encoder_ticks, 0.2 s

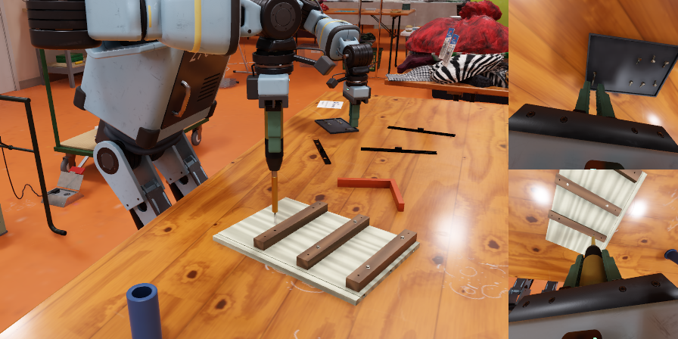R joints 122 71 -100 118 -88 87 26, 424 -353 201, 1 1 -100, 35 -94 0, 32. L joints 77 75 -79 114 -109 71 -107, 389 396 27, 0 0 -100, -52 85 0, 12. Torso joints 433. Base. Camera 730 -1104 471, -39 84 -37, 91 41 -2
3438,2858,913,3393,1042,3033,2345,32,2925,2898,1145,3341,804,2860,830,12,433,0,0,2048

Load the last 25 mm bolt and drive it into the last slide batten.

3439,2858,914,3393,1043,3034,2345,0,2920,2901,1142,3350,798,2856,838,12,433,0,0,2048
